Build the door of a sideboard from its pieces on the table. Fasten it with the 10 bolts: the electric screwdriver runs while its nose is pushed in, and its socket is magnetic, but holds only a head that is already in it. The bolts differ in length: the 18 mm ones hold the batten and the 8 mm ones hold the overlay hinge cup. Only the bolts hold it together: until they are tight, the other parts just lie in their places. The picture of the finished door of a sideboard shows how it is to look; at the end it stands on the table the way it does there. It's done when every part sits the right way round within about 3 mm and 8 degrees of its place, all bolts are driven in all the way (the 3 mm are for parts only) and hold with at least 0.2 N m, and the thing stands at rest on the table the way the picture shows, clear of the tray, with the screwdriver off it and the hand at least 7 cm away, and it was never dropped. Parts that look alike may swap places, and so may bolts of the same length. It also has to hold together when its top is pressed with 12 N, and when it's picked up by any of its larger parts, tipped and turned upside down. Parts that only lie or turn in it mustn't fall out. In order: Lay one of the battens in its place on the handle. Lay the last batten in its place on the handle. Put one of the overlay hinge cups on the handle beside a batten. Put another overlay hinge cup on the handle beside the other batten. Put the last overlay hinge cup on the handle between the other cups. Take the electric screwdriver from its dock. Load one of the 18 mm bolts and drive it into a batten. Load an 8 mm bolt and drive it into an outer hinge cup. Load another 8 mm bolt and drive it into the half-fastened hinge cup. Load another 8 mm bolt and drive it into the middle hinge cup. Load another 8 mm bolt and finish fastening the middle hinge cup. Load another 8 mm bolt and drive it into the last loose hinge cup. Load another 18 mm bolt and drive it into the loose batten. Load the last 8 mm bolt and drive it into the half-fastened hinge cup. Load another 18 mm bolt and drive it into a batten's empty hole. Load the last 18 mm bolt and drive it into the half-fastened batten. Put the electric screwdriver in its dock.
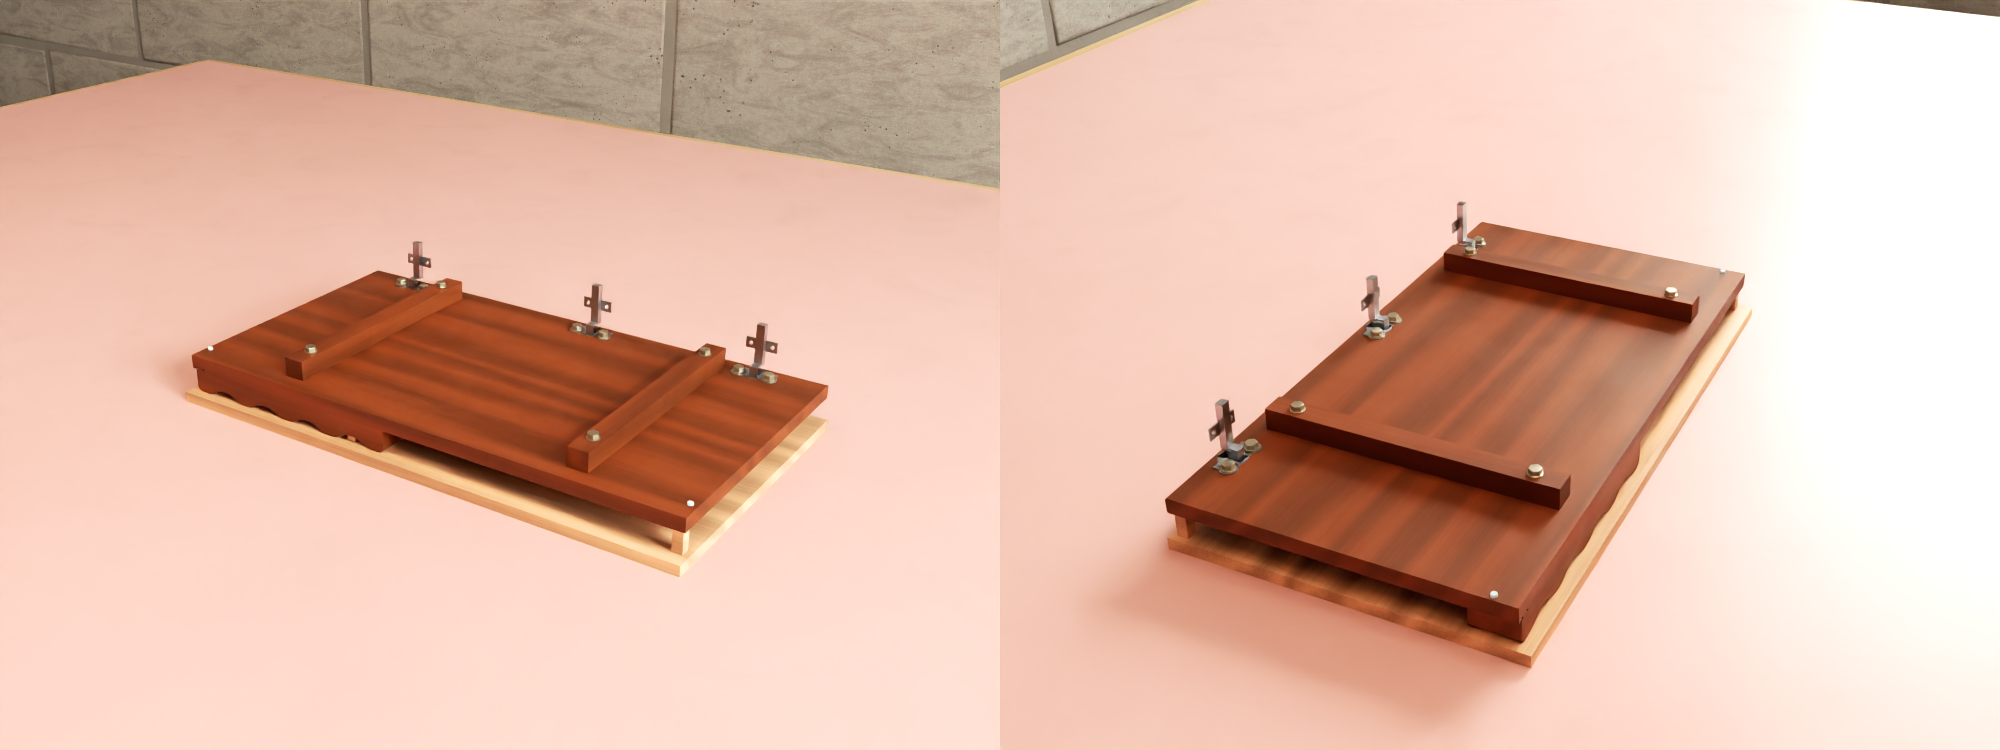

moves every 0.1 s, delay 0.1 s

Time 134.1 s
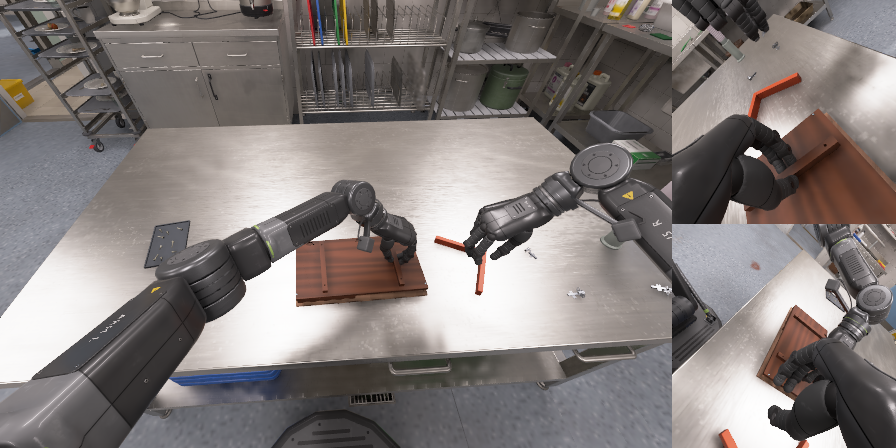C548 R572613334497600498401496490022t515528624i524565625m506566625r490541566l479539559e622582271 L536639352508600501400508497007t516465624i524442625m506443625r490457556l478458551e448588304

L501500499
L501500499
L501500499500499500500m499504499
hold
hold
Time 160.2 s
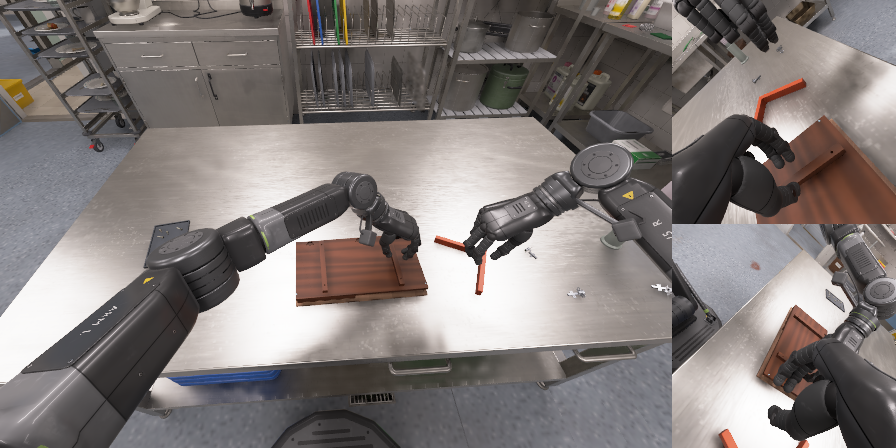C548 R572613334496600498401496490022t515528624i524565625m506566625r490541567l479539559e621582271 L536632352508600501400508496023t515472624i523435626m506434626r490460566l479461559e446581307

L500483498
L500487498e498486505
L499492499
hold
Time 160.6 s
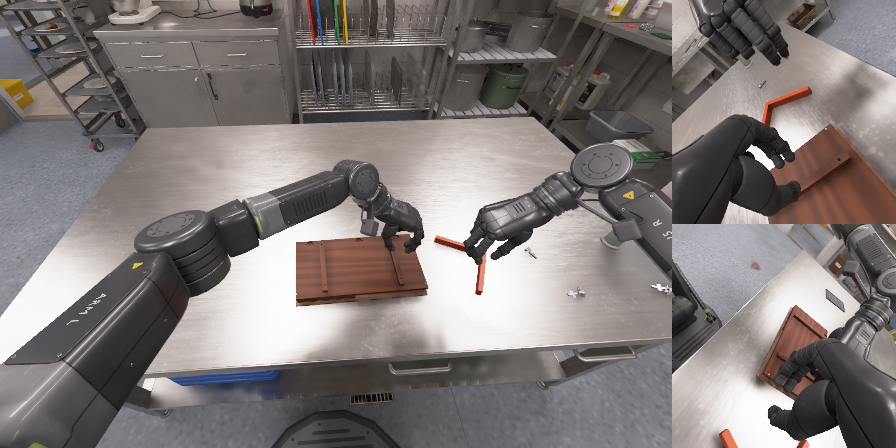C548 R572613334496600498401496490022t515528624i524565625m506566625r490541567l479539559e621582271 L536627352507600501400508496022t515472624i523435626m506434626r490460566l479461559e445577308

L499498499
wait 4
Rt500494501i499508502m500495497
Rt500481502i497522503m499482482
Rt500468500i494533500m499478464
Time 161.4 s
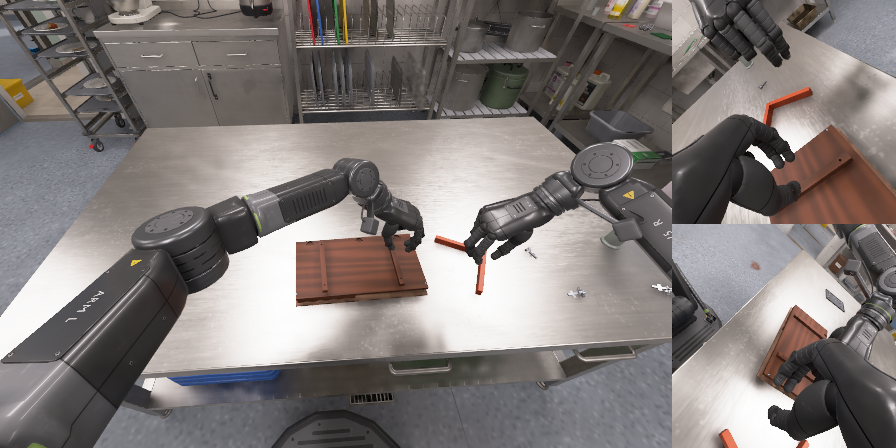C548 R572613334496600498401496490023t515527625i523567626m506565625r490541567l479539559e622582271 L536627352508600501400508496022t515472624i523435626m506434626r490460566l479461559e444576309

Rt501466498i494531497m500485458
Ri494519496m501496472
Rm501499487
Rt500496499m500499494
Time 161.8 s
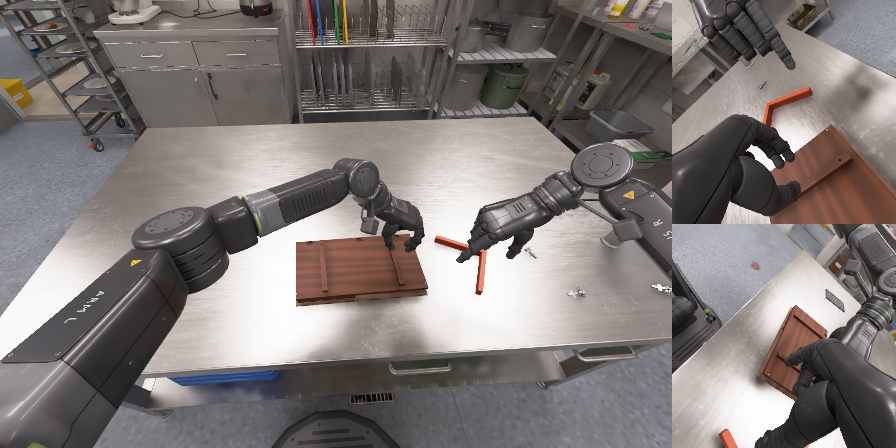C548 R572613334496600498401496490067t515492624i517603625m506543581r490541567l479539559e622582271 L536627352508600501400508496022t515472624i523435626m506434626r490460566l479461559e444576309

Rm500500495
Li500499500
Lt500505501i500493501m500504497
Lt500518502i498479502m499517484
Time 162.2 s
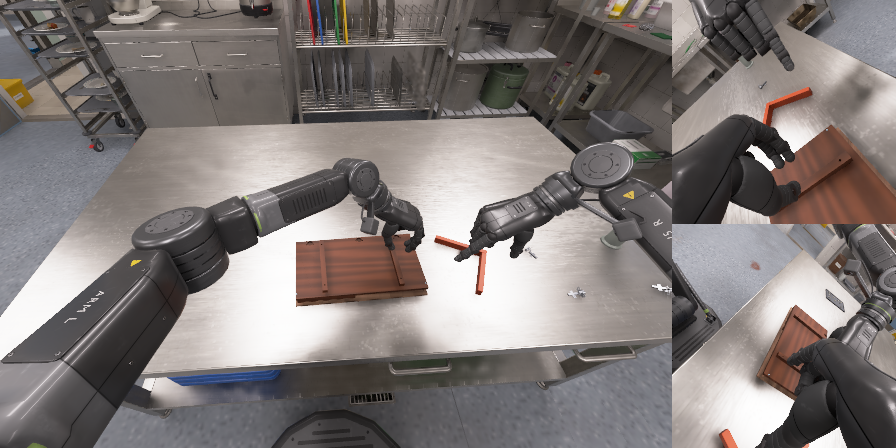C548 R572613334496600498401496490071t515488623i515604624m506544574r490541567l479539559e622582271 L536627352508600501400508496022t515472624i523434626m506435626r490460566l479461559e444576309

Lt500531501i496468501m499523465
Lt500534498i495469498m500517459
Lt500525496i494480495m501504469
Li495491497m501499483
